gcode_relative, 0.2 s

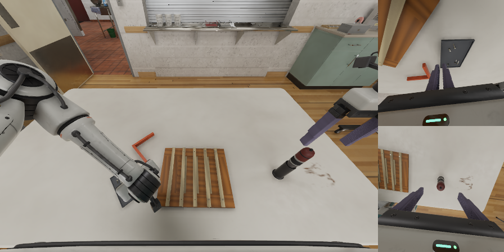R 369 -414 274, 0 0 -100, 0 -100 0, 114. L 354 227 56, 41 46 -79, -75 66 -1, 10. Base. Head 0 48. Camera 148 0 585, 67 0 -74, 0 -100 0

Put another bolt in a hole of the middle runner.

T2 G91 G1 X8.2 Y32.9 Z-7.7 A5.9 B-4.9 C-4.8 S10.0
